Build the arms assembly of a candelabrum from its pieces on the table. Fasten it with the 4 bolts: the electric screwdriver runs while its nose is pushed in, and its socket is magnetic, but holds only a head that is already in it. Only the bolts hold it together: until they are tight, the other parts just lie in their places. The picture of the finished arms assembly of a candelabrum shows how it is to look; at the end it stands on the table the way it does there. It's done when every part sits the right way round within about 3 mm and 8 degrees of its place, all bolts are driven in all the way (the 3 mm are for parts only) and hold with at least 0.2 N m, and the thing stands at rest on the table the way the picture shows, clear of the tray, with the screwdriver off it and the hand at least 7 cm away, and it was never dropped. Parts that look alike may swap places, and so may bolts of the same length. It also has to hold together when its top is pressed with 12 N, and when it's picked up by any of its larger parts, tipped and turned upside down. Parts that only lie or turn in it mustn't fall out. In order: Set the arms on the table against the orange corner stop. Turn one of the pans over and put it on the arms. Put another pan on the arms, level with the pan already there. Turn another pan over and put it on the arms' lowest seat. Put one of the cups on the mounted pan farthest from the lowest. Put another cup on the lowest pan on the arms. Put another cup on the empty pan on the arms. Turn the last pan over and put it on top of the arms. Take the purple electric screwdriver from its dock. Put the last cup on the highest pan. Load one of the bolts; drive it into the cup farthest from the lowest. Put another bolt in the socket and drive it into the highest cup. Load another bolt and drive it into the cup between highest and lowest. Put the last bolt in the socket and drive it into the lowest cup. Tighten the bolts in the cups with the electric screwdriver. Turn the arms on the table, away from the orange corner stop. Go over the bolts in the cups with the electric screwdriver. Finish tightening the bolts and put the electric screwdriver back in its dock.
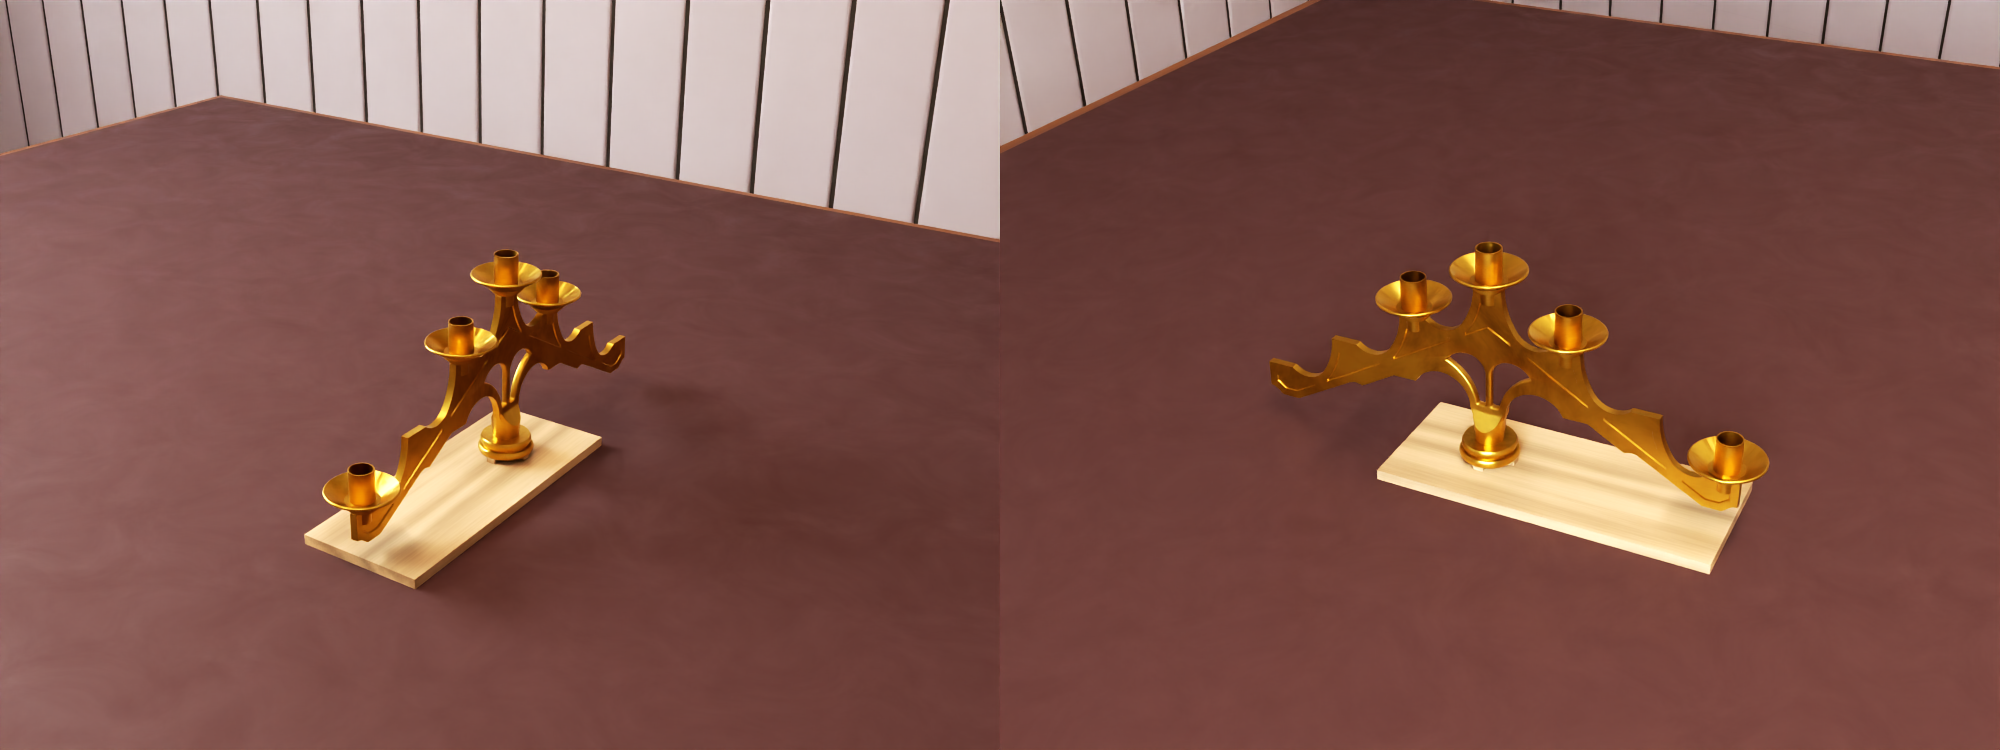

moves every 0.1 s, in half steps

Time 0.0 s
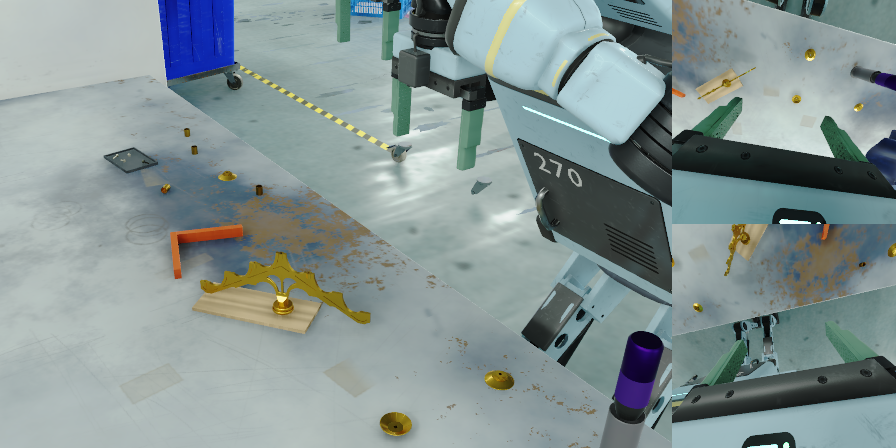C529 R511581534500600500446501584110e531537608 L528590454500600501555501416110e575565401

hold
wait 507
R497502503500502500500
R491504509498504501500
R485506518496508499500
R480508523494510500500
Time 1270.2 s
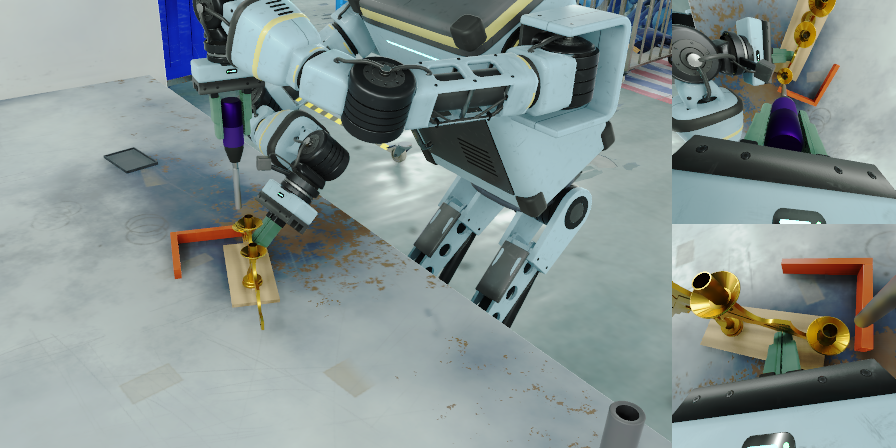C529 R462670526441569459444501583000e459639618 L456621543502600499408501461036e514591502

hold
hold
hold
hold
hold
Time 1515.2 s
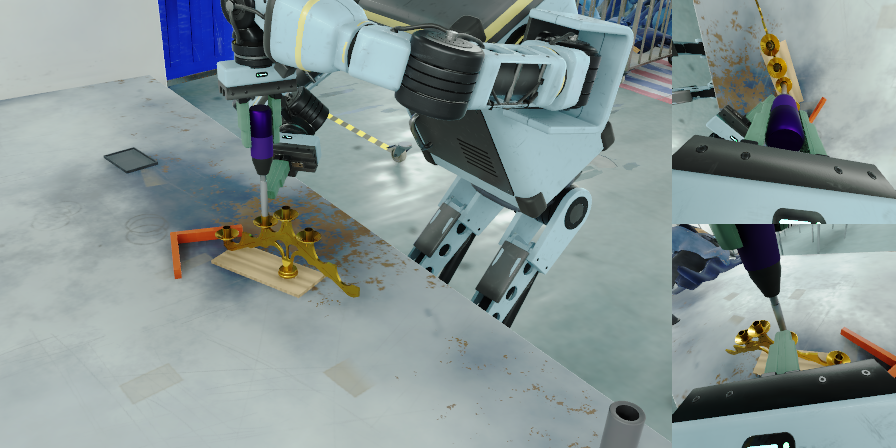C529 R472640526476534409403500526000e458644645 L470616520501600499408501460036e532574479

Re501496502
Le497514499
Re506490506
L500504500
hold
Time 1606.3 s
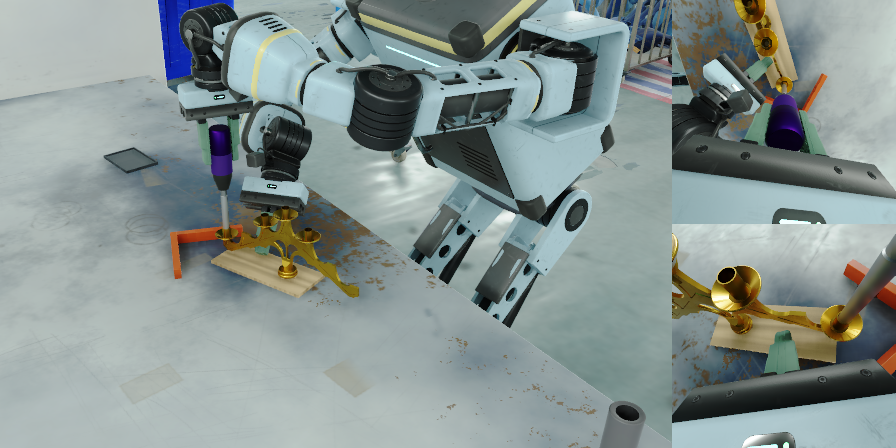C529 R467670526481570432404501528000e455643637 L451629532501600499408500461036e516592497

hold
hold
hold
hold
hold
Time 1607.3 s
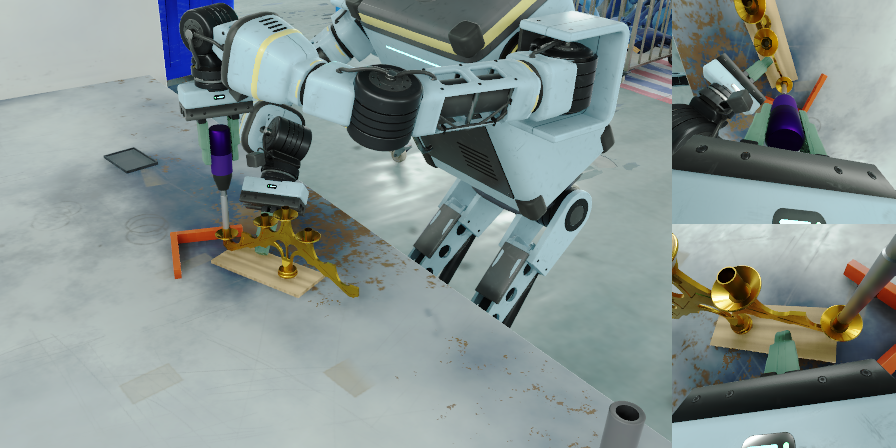C529 R467670526481570432404501528000e455643637 L451629532501600499408500461036e516592497

hold
hold
hold
hold
hold
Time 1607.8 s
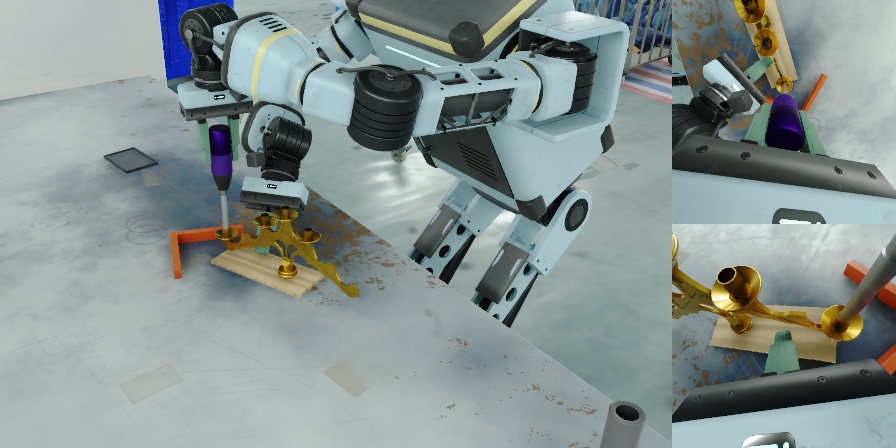C529 R467670526481570432404501528000e455643637 L451629532501600499408500461036e516592497

hold
hold
hold
hold
hold
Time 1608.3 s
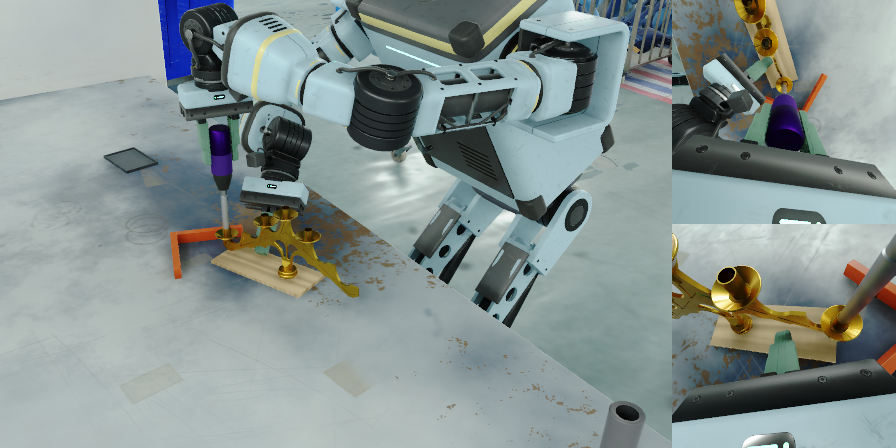C529 R467670526481570432404501528000e455643637 L451629532501600499408500461036e516592497

hold
L500500500
L500502500
L500510500
L500514500
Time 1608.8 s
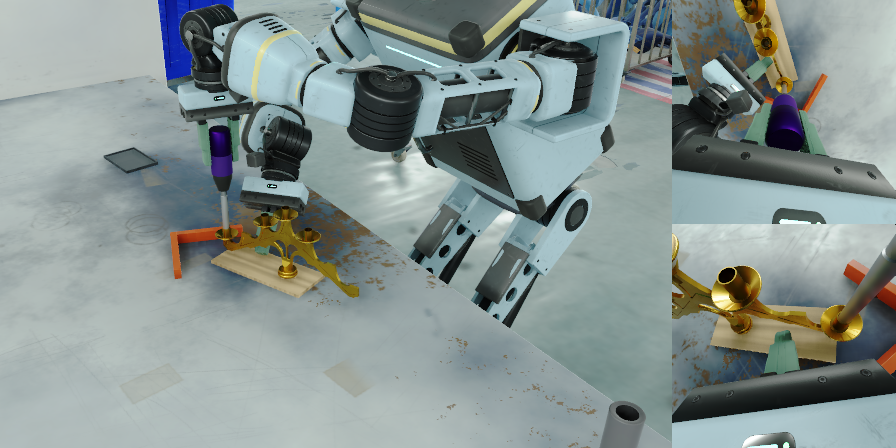C529 R467670526481570432404501528000e455643637 L451629532501600499408500461036e516592497

L500504500
L500494500
hold
L500500500
hold
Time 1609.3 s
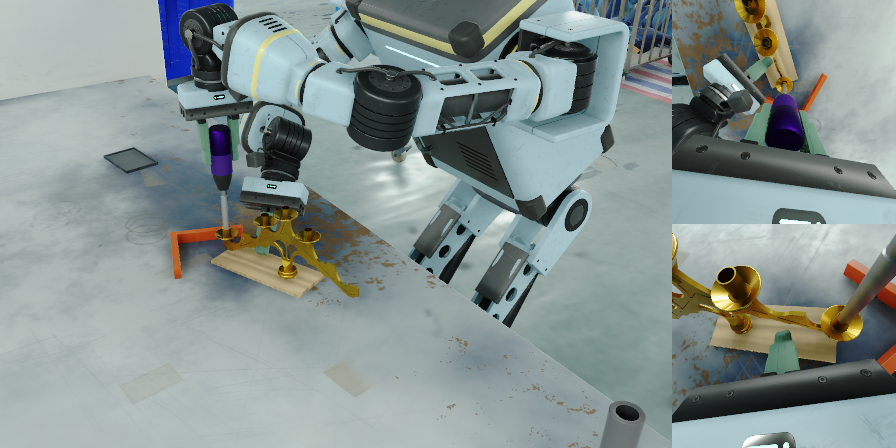C529 R467670526481570432404501528000e455643637 L451629532501600499408500461036e516592497

hold
Le496524508
hold
hold
hold
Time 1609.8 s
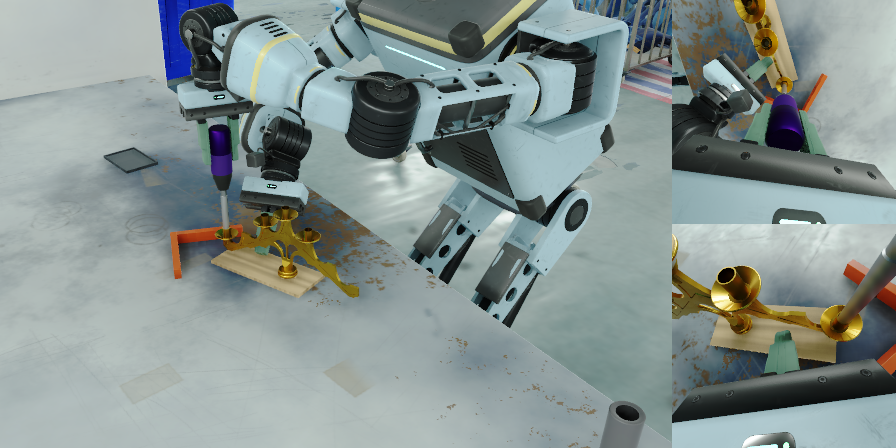C529 R467670526481570432404501528000e455643637 L451629532501600499408500461036e516595498

hold
hold
hold
hold
hold
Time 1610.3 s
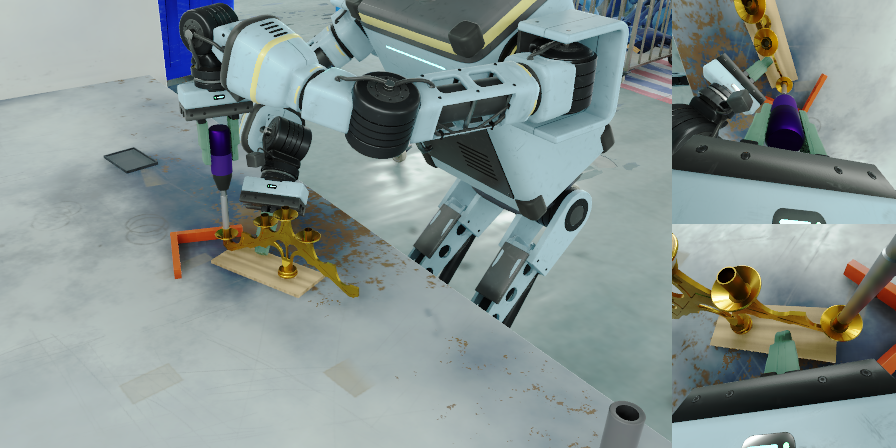C529 R467670526481570432404501528000e455643637 L451629532501600499408500461036e516595498

hold
hold
hold
hold
hold
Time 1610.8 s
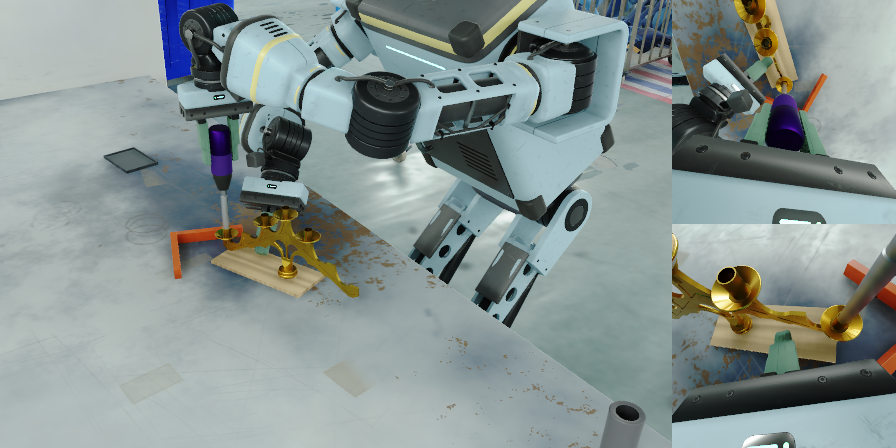C529 R467670526481570432404501528000e455643637 L451629532501600499408500461036e516595498

hold
hold
hold
hold
hold
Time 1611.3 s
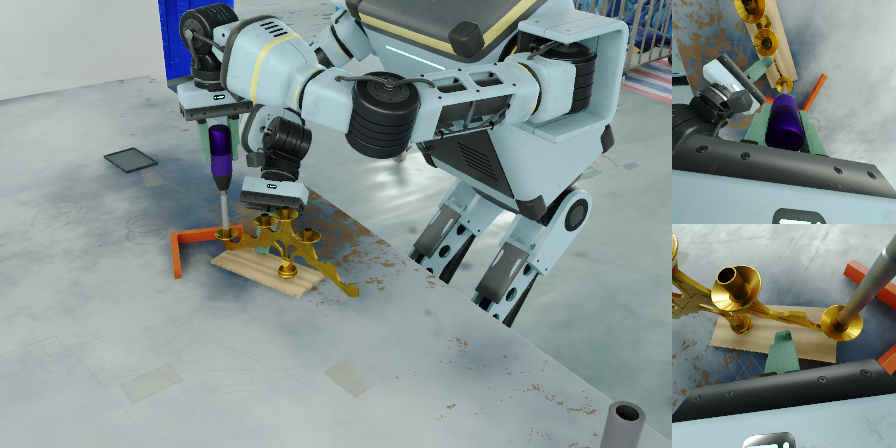C529 R467670526481570432404501528000e455643637 L451629532501600499408500461036e516595498

hold
hold
hold
hold
hold
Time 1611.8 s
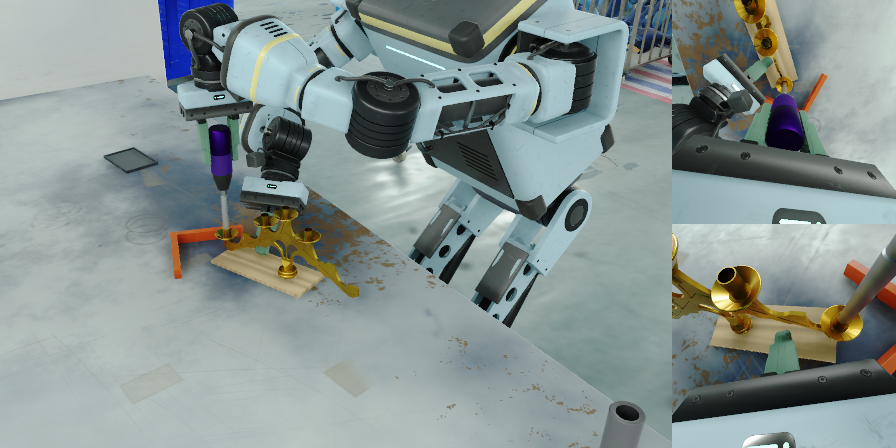C529 R467670526481570432404501528000e455643637 L451629532501600499408500461036e516595498

hold
hold
hold
hold
hold
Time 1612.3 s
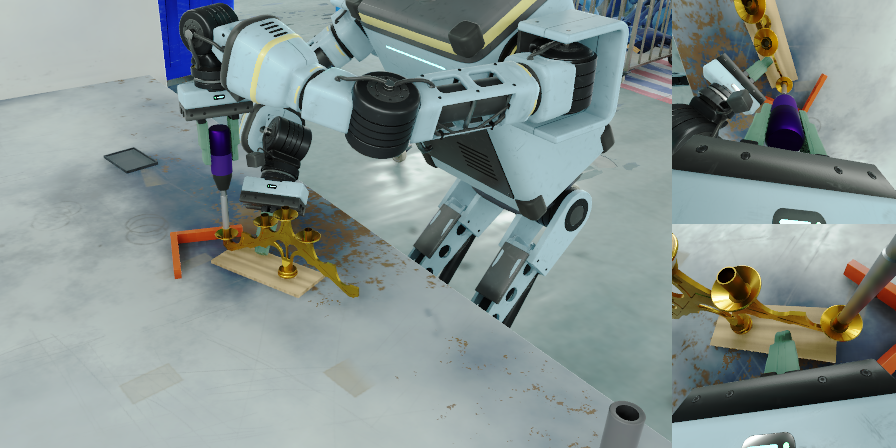C529 R467670526481570432404501528000e455643637 L451629532501600499408500461036e516595498

hold
hold
hold
hold
hold
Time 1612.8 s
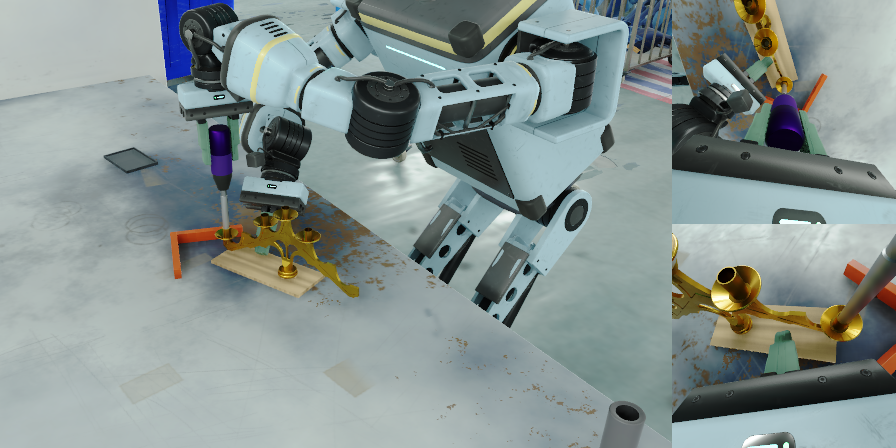C529 R467670526481570432404501528000e455643637 L451629532501600499408500461036e516595498

hold
hold
hold
hold
hold
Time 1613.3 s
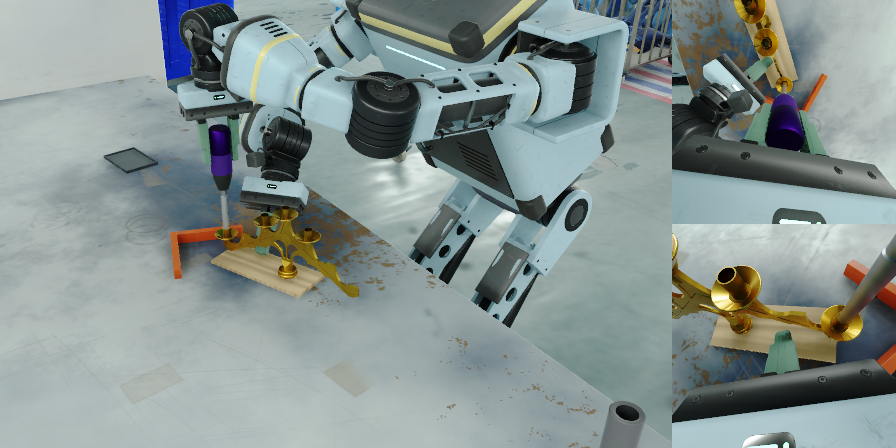C529 R467670526481570432404501528000e455643637 L451629532501600499408500461036e516595498

hold
hold
hold
hold
hold
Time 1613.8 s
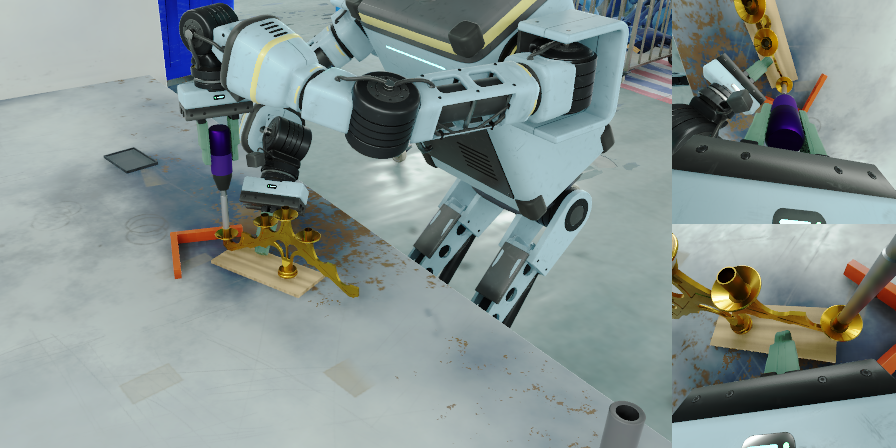C529 R467670526481570432404501528000e455643637 L451629532501600499408500461036e516595498

hold
hold
hold
hold
hold
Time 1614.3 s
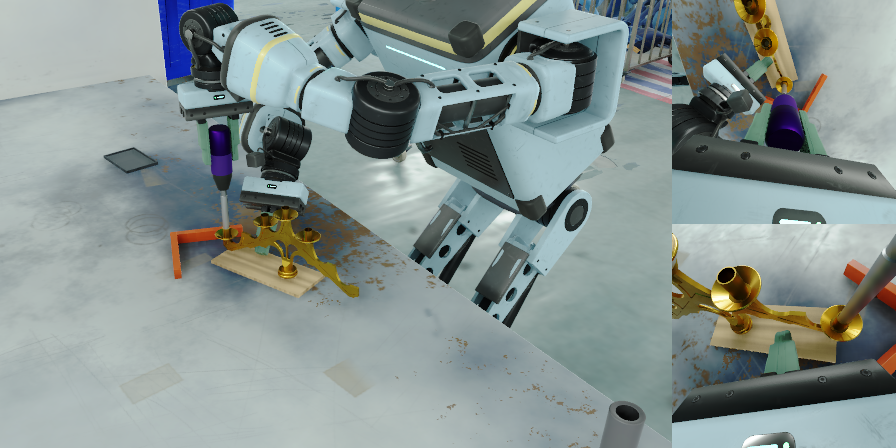C529 R467670526481570432404501528000e455643637 L451629532501600499408500461036e516595498

hold
hold
hold
hold
hold
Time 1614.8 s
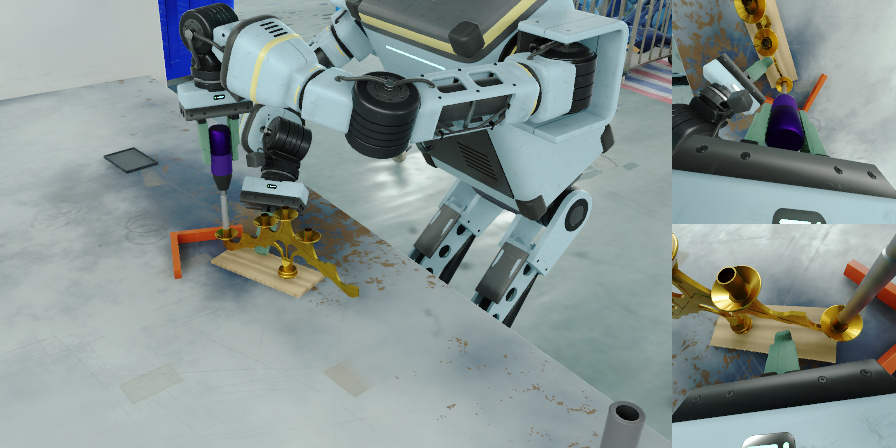C529 R467670526481570432404501528000e455643637 L451629532501600499408500461036e516595498

hold
hold
hold
hold
hold
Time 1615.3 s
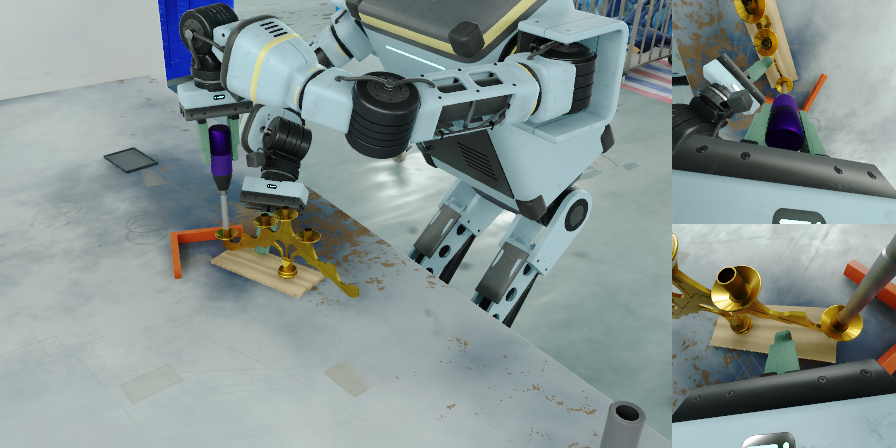C529 R467670526481570432404501528000e455643637 L451629532501600499408500461036e516595498

hold
hold
hold
hold
hold
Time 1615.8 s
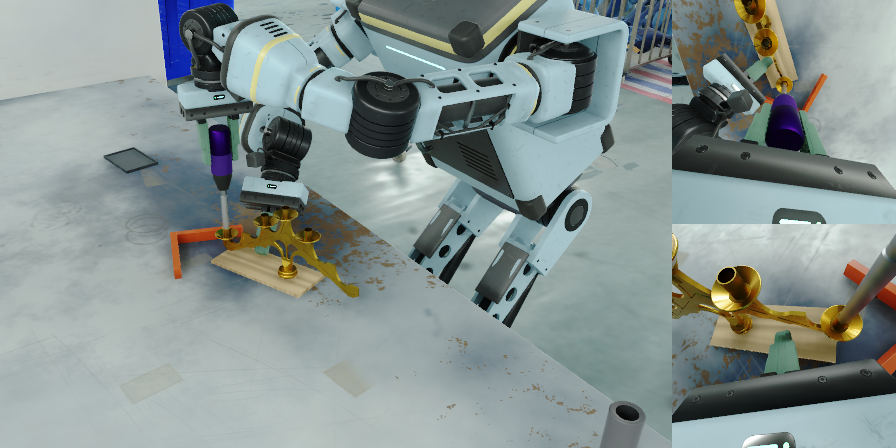C529 R467670526481570432404501528000e455643637 L451629532501600499408500461036e516595498

hold
hold
hold
hold
hold
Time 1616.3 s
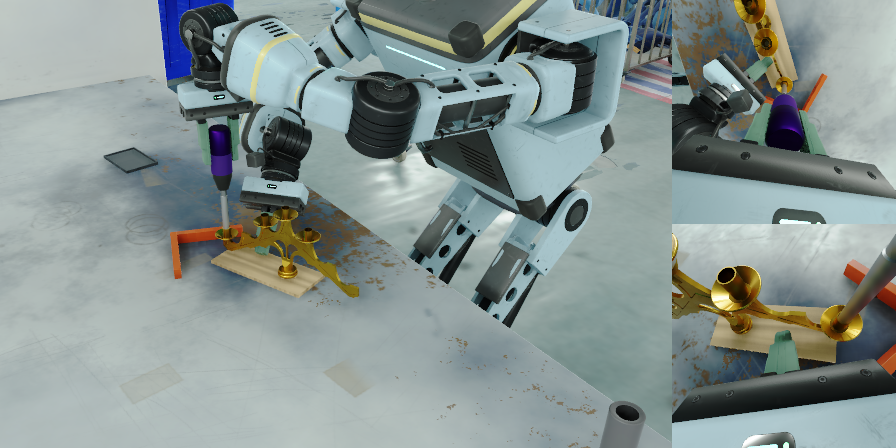C529 R467670526481570432404501528000e455643637 L451629532501600499408500461036e516595498

hold
hold
hold
hold
hold
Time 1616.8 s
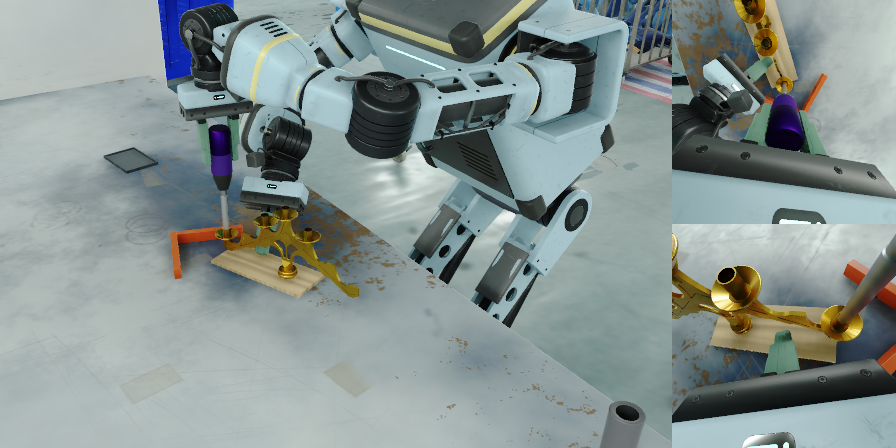C529 R467670526481570432404501528000e455643637 L451629532501600499408500461036e516595498

hold
hold
hold
hold
hold
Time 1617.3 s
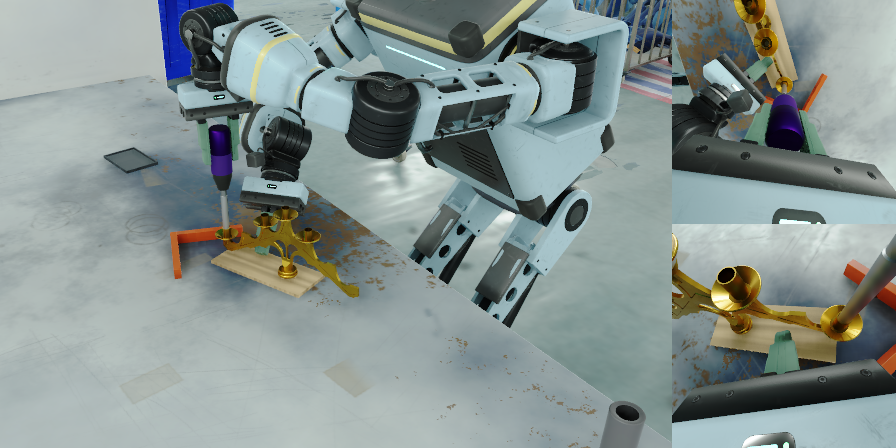C529 R467670526481570432404501528000e455643637 L451629532501600499408500461036e516595498

hold
hold
hold
hold
hold
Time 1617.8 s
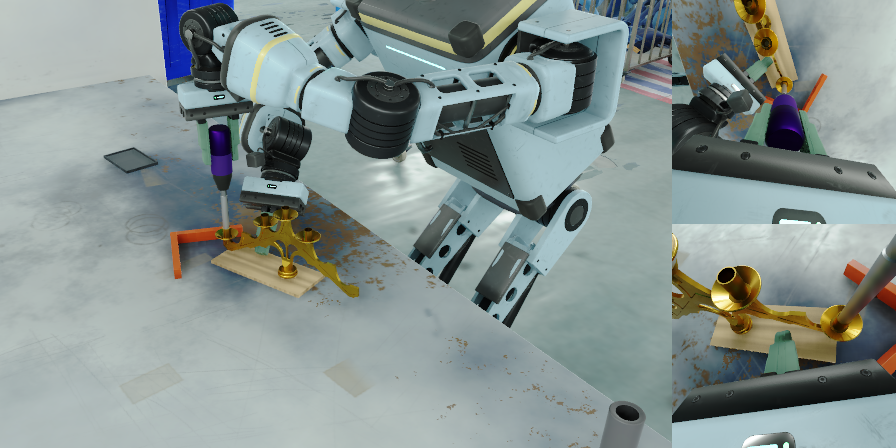C529 R467670526481570432404501528000e455643637 L451629532501600499408500461036e516595498

hold
hold
hold
hold
hold
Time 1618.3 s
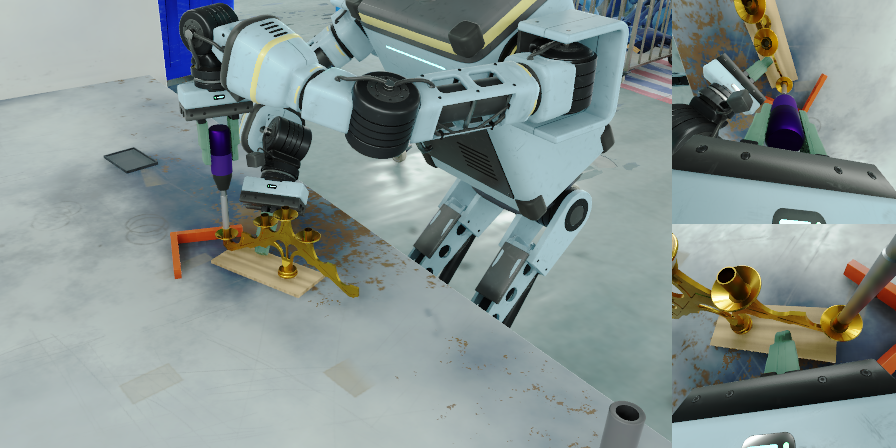C529 R467670526481570432404501528000e455643637 L451629532501600499408500461036e516595498

hold
hold
hold
hold
hold
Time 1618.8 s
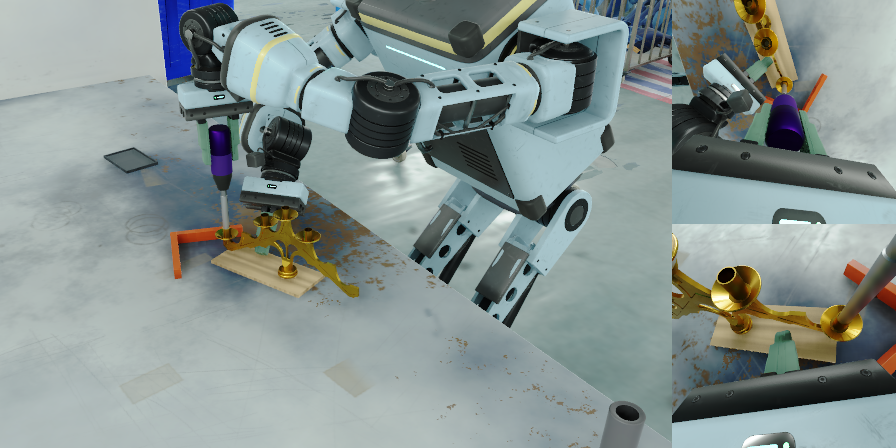C529 R467670526481570432404501528000e455643637 L451629532501600499408500461036e516595498

hold
hold
hold
hold
hold
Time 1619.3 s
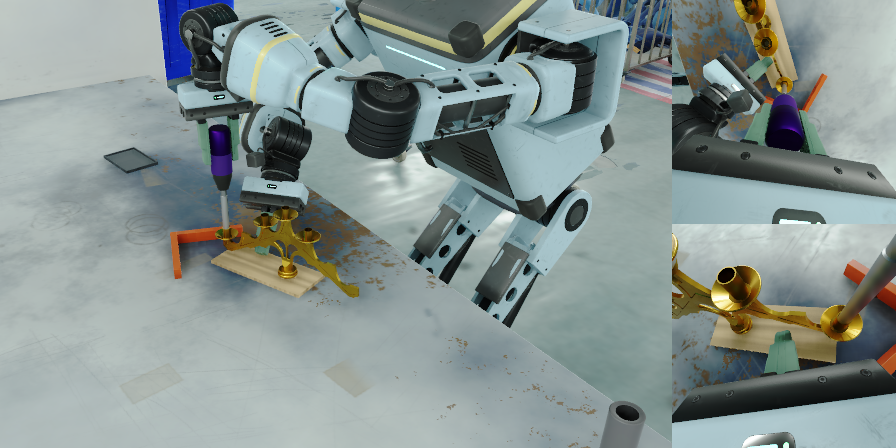C529 R467670526481570432404501528000e455643637 L451629532501600499408500461036e516595498

hold
hold
hold
hold
L500504500
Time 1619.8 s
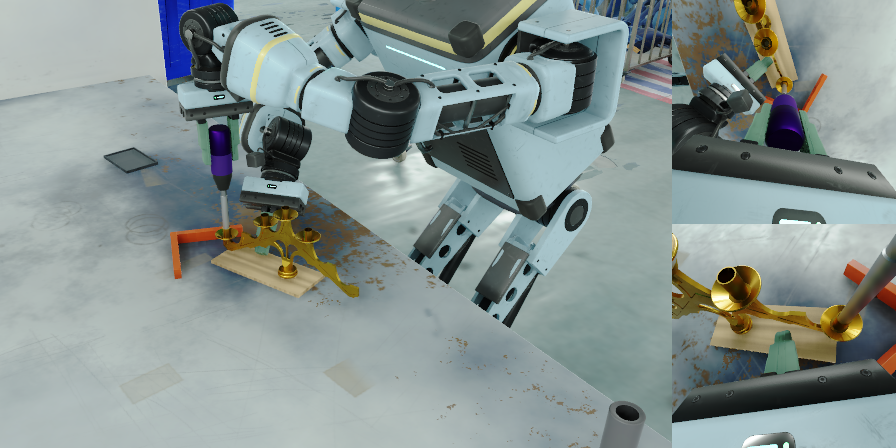C529 R467670526481570432404501528000e455643637 L451629532501600499408500461036e516595498

L500510500
L500514500
L500504500
L500496500
hold
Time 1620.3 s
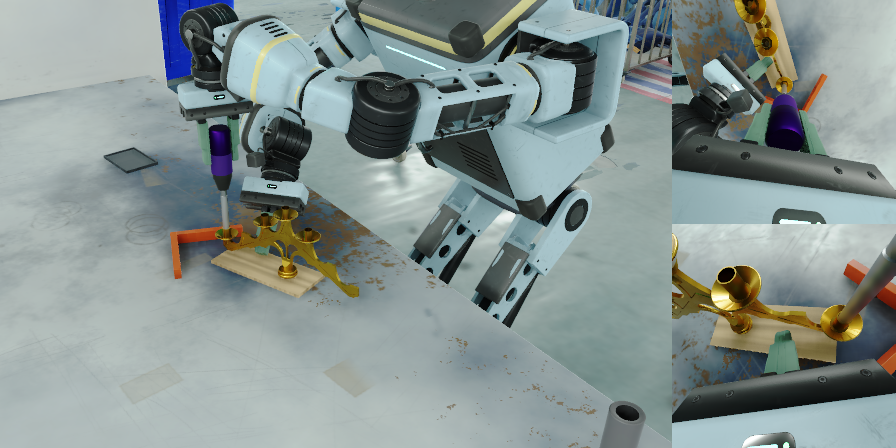C529 R467670526481570432404501528000e455643637 L451629532501600499408500460036e516595498

L500500500
hold
hold
Le498520507
hold
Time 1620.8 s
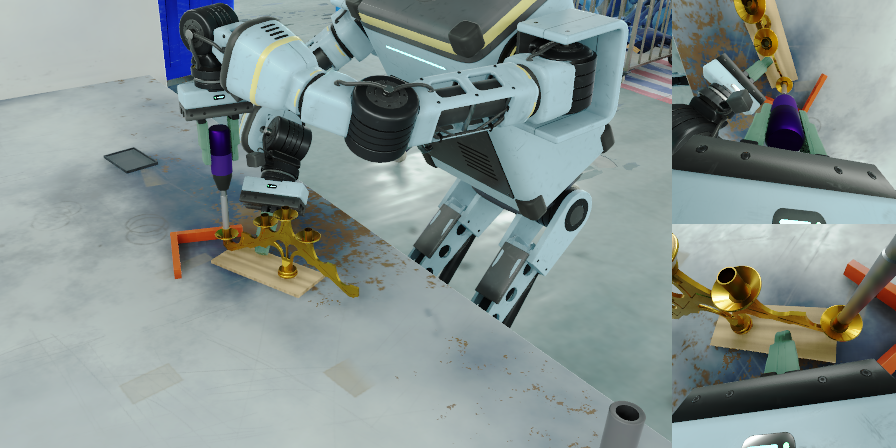C529 R467670526481570432404501528000e455642637 L451629532501600499408500461036e516597498

hold
hold
hold
hold
hold
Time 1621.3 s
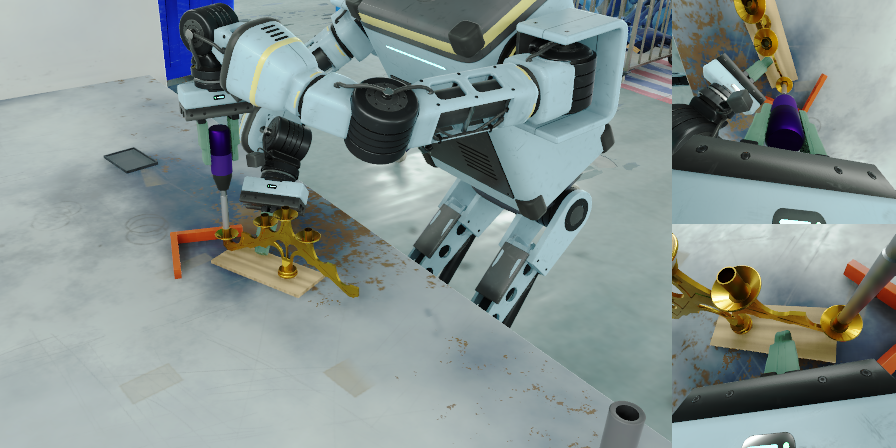C529 R467670526481570432404501528000e455642637 L451629532501600499408500461036e515598499

hold
hold
hold
hold
hold
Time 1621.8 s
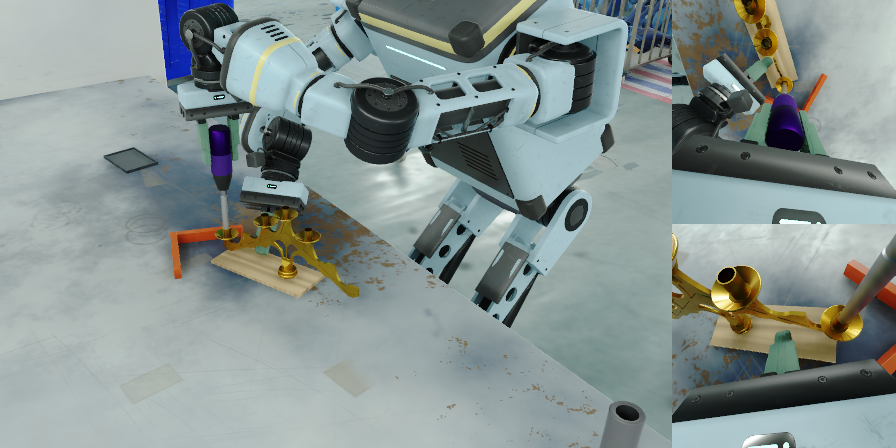C529 R467670526481570432404501528000e455642637 L451629532501600499408500461036e515598499

hold
hold
hold
hold
hold
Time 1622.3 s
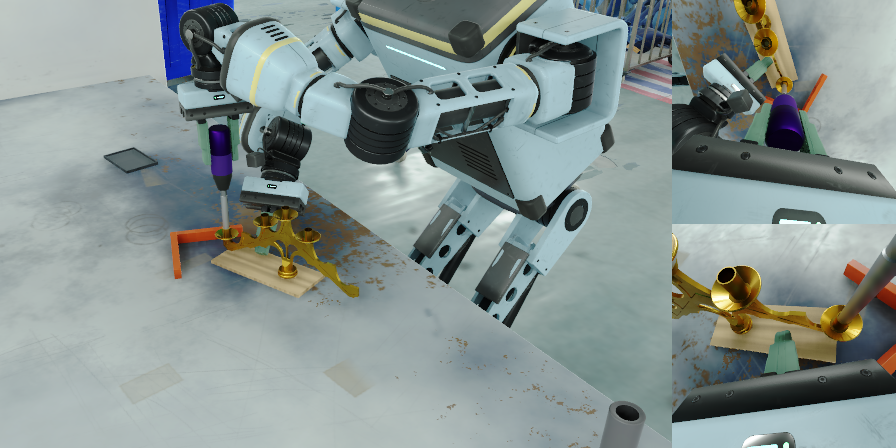C529 R467670526481570432404501528000e455642637 L451629532501600499408500461036e515598499

hold
hold
hold
hold
hold
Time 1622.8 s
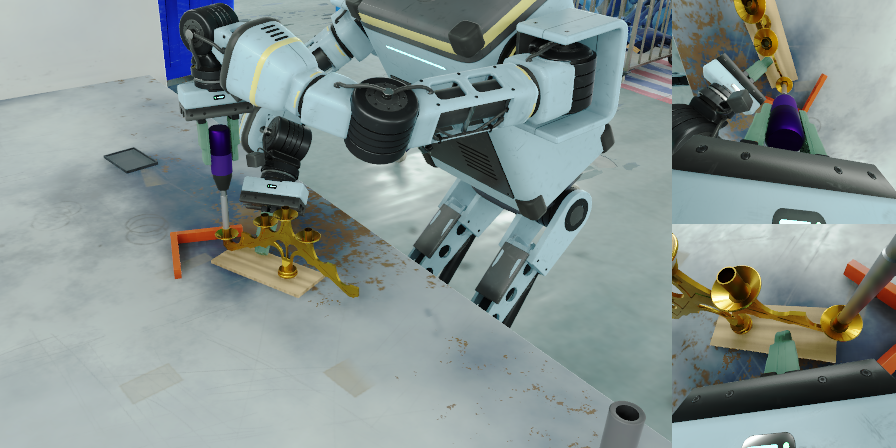C529 R467670526481570432404501528000e455642637 L451629532501600499408500461036e515598499

hold
hold
hold
hold
hold
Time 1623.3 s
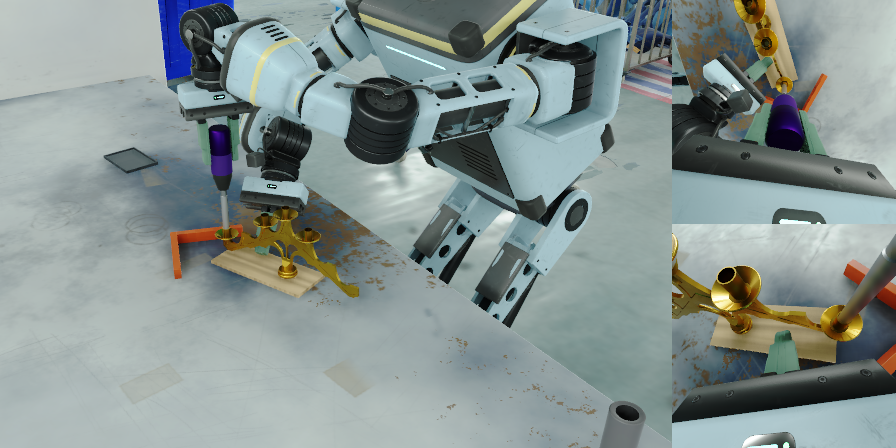C529 R467670526481570432404501528000e455642637 L451629532501600499408500461036e515598499

hold
hold
hold
hold
hold
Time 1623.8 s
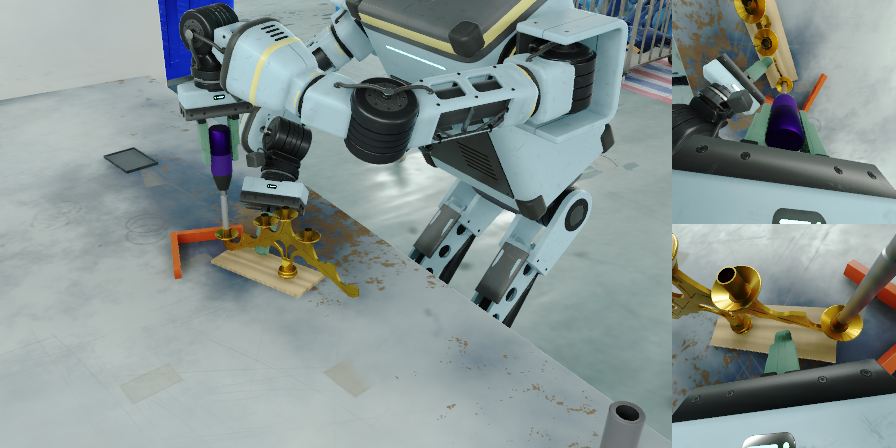C529 R467670526481570432404501528000e455642637 L451629532501600499408500461036e515598499

hold
hold
hold
hold
hold
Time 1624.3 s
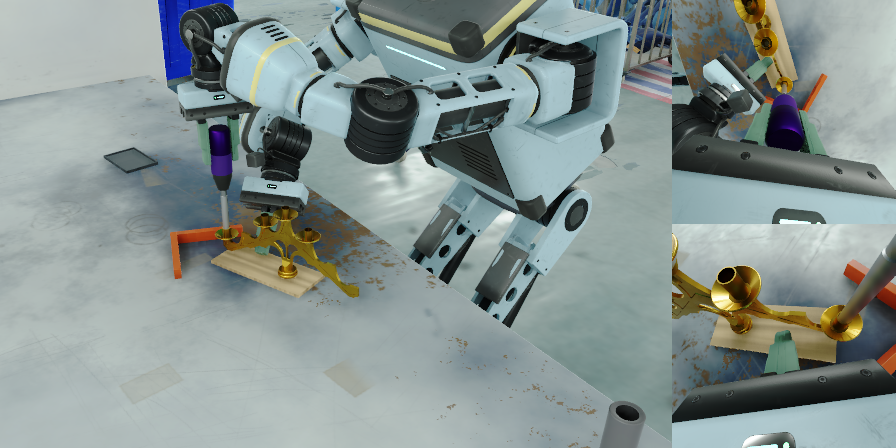C529 R467670526481570432404501528000e455642637 L451629532501600499408500461036e515598499

hold
hold
hold
hold
hold
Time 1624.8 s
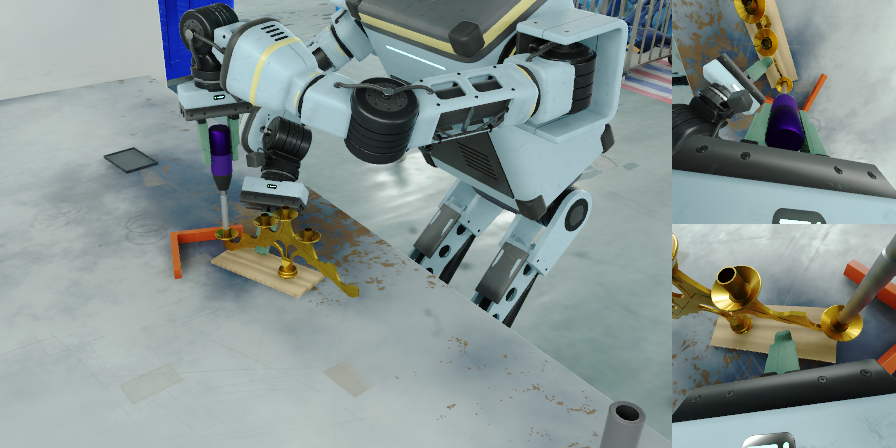C529 R467670526481570432404501528000e455642637 L451629532501600499408500461036e515598499

hold
hold
hold
hold
hold
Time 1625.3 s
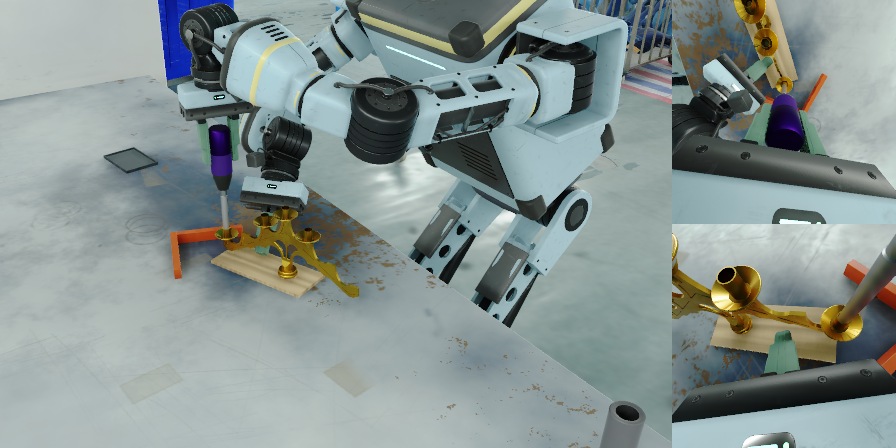C529 R467670526481570432404501528000e455642637 L451629532501600499408500461036e515598499

hold
hold
hold
hold
hold
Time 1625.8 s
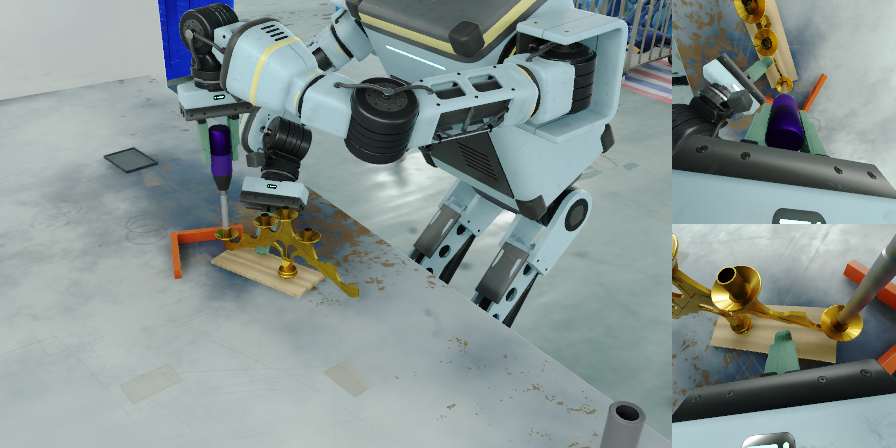C529 R467670526481570432404501528000e455642637 L451629532501600499408500461036e515598499

hold
hold
hold
hold
hold
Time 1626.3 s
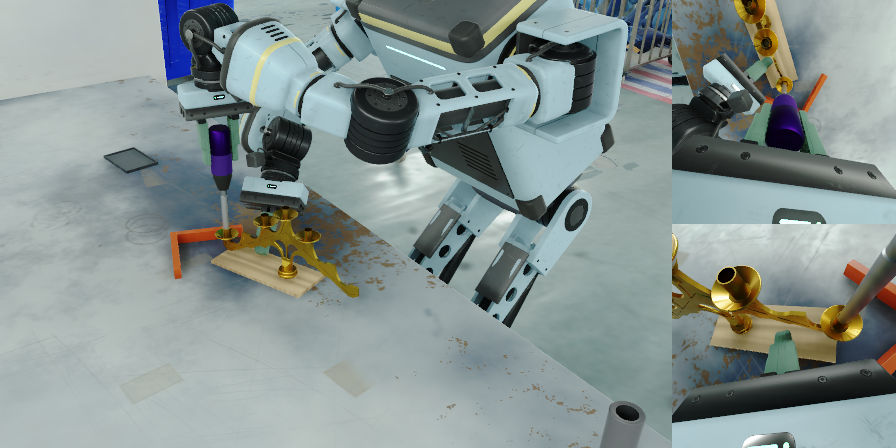C529 R467670526481570432404501528000e455642637 L451629532501600499408500461036e515598499

hold
hold
hold
hold
hold
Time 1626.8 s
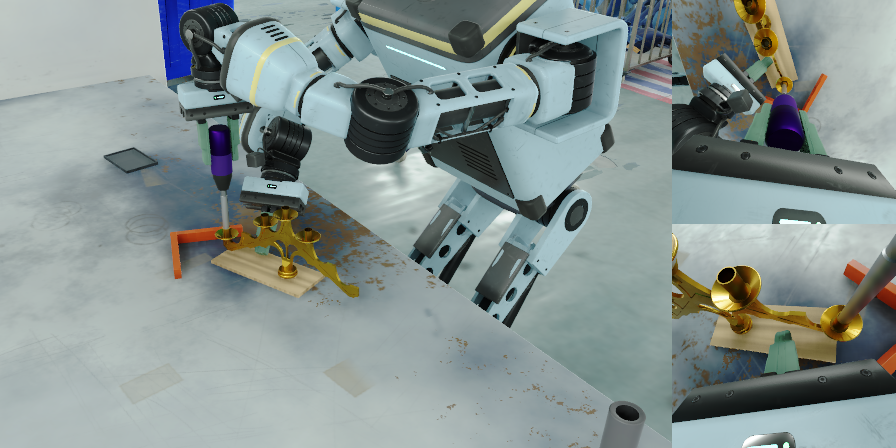C529 R467670526481570432404501528000e455642637 L451629532501600499408500461036e515598499

hold
hold
hold
hold
hold
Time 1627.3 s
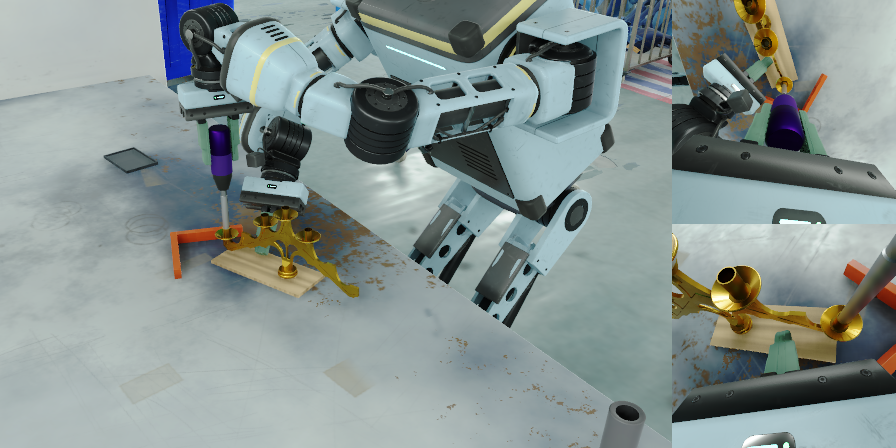C529 R467670526481570432404501528000e455642637 L451629532501600499408500461036e515598499

hold
hold
hold
hold
hold
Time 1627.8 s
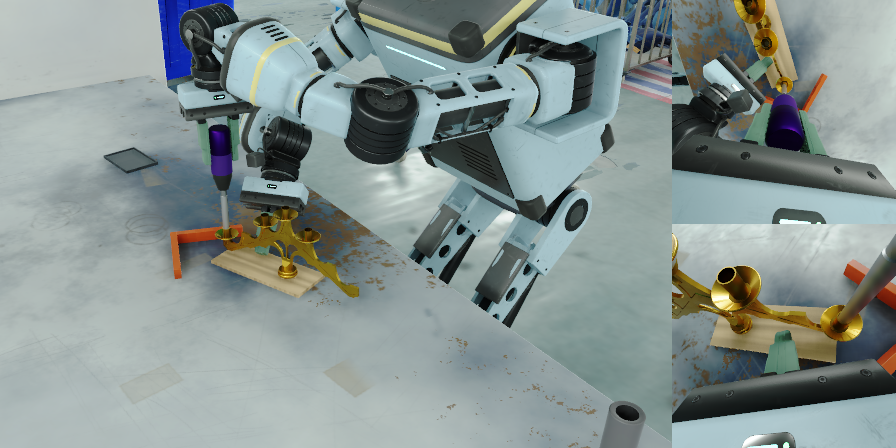C529 R467670526481570432404501528000e455642637 L451629532501600499408500461036e515598499

hold
hold
hold
hold
hold
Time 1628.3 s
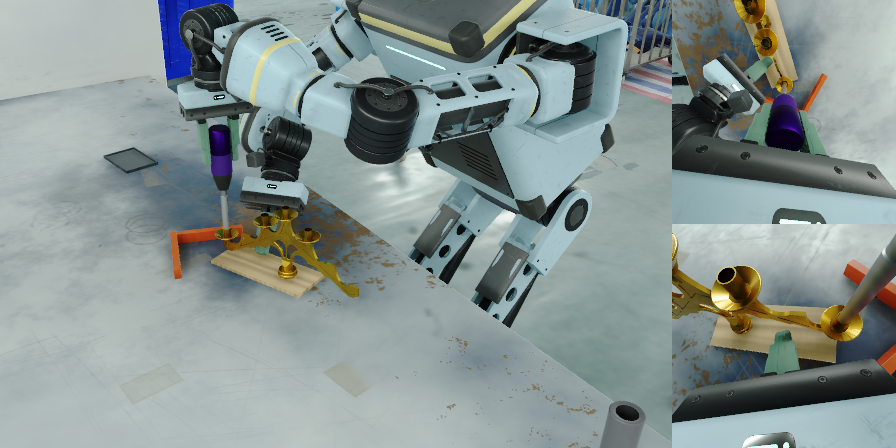C529 R467670526481570432404501528000e455642637 L451629532501600499408500461036e515598499

hold
hold
hold
hold
hold
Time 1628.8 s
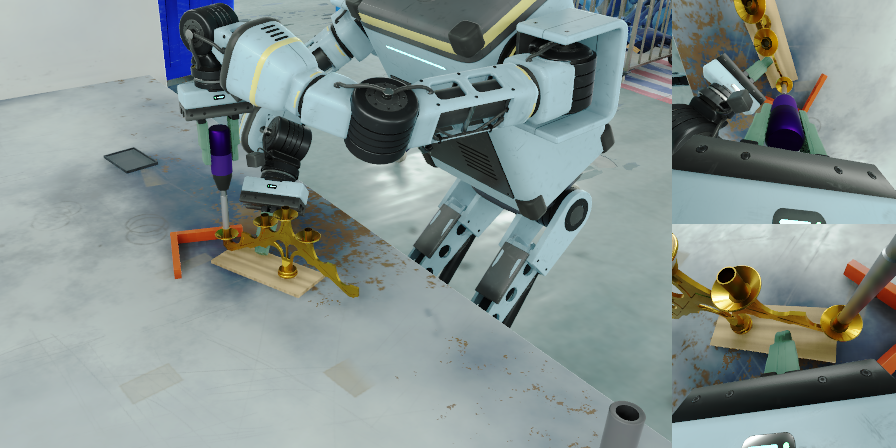C529 R467670526481570432404501528000e455642637 L451629532501600499408500461036e515598499

hold
hold
hold
hold
hold
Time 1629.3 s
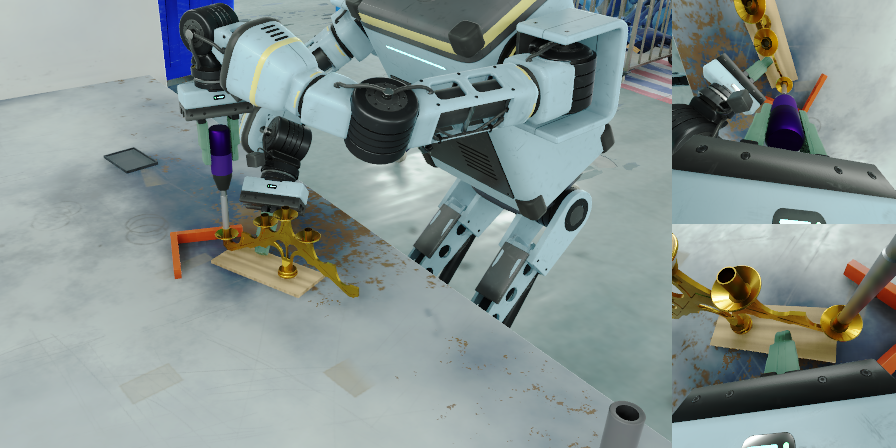C529 R467670526481570432404501528000e455642637 L451629532501600499408500461036e515598499

hold
hold
hold
hold
hold
